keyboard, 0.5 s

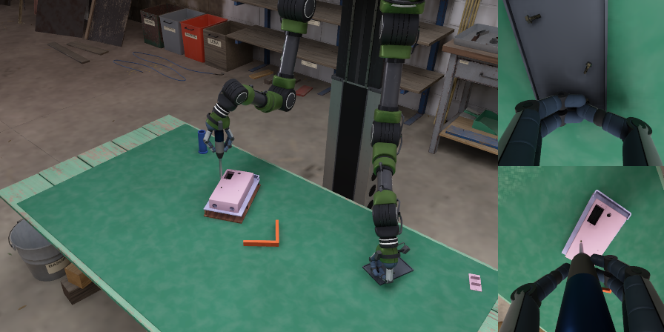R -126 957 1586, 0 100 0, 95 0 30, 26, tips 0 -22 145, 12 21 146, -12 21 146. L 430 1229 1171, -9 99 8, 27 11 -96, 0, tips 0 3 126, 12 -3 129, -12 -3 129. Base. Camera 1231, -1 55 84, 100 1 0

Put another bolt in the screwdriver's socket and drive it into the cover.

R> x15 L> a1 r2 w1 index 0 1 1
